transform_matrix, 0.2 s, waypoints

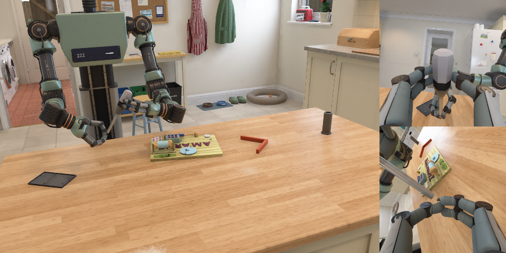R 501 -25 112, -1 82 -57, 65 -42 -63, 0, tips 0 -6 128, 12 4 129, -12 4 130. L 508 65 256, 6 -93 35, -100 -5 4, 27, tips 0 22 144, 12 -23 146, -12 -22 146. Base. Camera 1845 -94 617, -89 29 -34, 32 95 -4
right matrix: 0.760 0.649 -0.014 0.501 0.378 -0.425 0.823 -0.025 0.528 -0.631 -0.569 0.112; gripper: 0.000; thumb: 0.000 -0.006 0.128; index: 0.012 0.004 0.129; middle: -0.012 0.004 0.130
left matrix: 0.023 -0.998 0.059 0.508 0.354 -0.047 -0.934 0.065 0.935 0.042 0.352 0.256; gripper: 0.027; thumb: 0.000 0.022 0.144; index: 0.012 -0.023 0.146; middle: -0.012 -0.022 0.146
base: 0.000 0.000 0.000

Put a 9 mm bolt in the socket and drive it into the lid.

right matrix: 0.760 0.650 -0.014 0.501 0.378 -0.425 0.822 -0.025 0.528 -0.630 -0.569 0.113; middle: -0.012 0.003 0.129
left matrix: 0.023 -0.998 0.058 0.508 0.355 -0.046 -0.934 0.066 0.934 0.042 0.354 0.255; gripper: 0.013; thumb: 0.000 -0.009 0.129; index: 0.012 0.002 0.137; middle: -0.012 0.003 0.136
